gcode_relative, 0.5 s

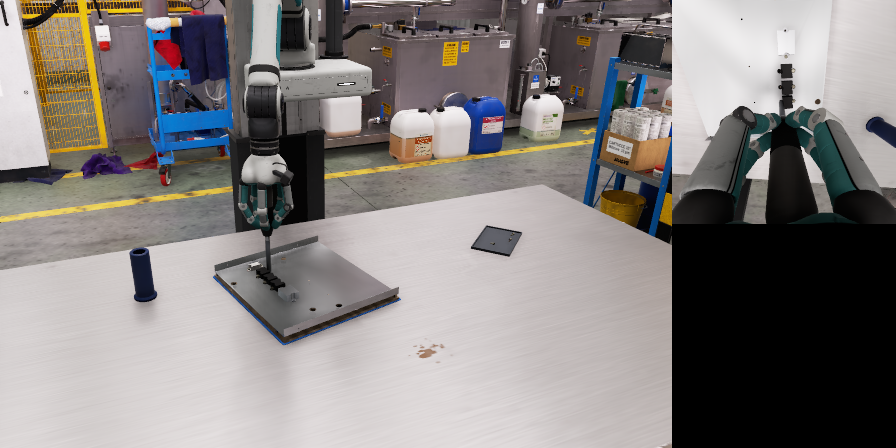R 572 -226 143, 8 -4 -100, -69 -72 -3, 21, tips 0 -20 146, 18 -8 146, 12 13 146, -8 16 145, -18 -2 145. Base. Camera 1704 -528 650, -85 35 -40, 38 93 0

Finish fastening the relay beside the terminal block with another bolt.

G91 G1 X0.7 Y-0.4 Z-2.7 A0.0 B0.0 C0.0 S23.4
M100 (index) -0.2 0.0 -0.1
